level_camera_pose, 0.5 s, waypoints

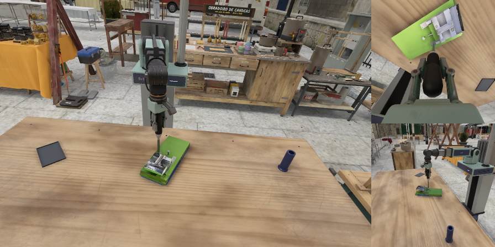R -80 484 666, 2 100 -1, -73 1 -68, 32. Base. Camera 686, 4 57 82, 100 -8 0
R480621416502600499427501432032 B500500500

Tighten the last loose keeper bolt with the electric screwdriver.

R481621416502600499427501432000
